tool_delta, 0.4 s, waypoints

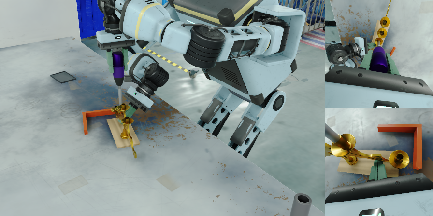R -142 661 1107, -59 69 -41, -57 1 82, 0. L -140 436 1063, 2 100 -2, -92 1 -39, 36. Base. Camera 1442, 0 48 88, 100 -1 0

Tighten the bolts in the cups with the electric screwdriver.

R493501507500498500505 L500501506500500500464 B500500500
